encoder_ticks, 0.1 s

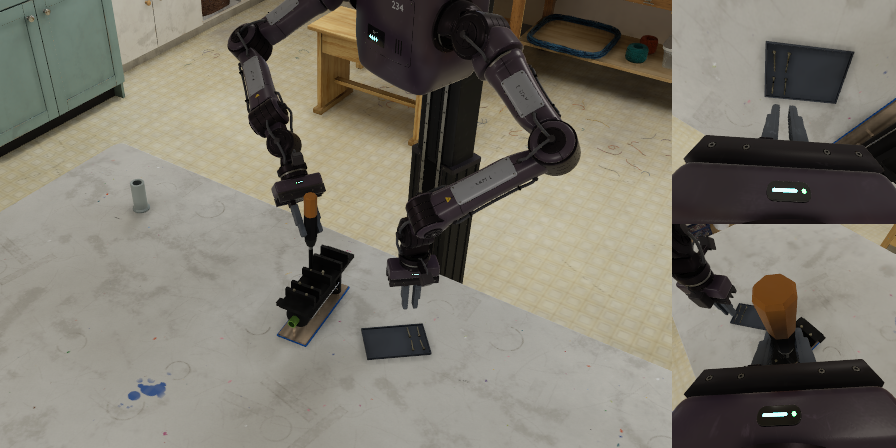R joints 51 27 -83 94 -30 -13 55, 456 129 234, 20 74 -64, 97 -26 0, 28. L joints 20 67 -59 101 -57 -29 -12, 327 333 85, 0 0 -100, 86 -51 0, 12. Torso joints 890. Base. Camera 1302 1258 1332, -50 -62 -61, -78 62 1
2632,2356,1104,3122,1710,1902,2672,28,2274,2807,1379,3199,1402,1724,1908,12,890,0,0,2048

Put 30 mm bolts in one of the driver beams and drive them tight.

2631,2354,1101,3114,1707,1903,2672,0,2275,2806,1379,3198,1401,1724,1908,12,890,0,0,2048
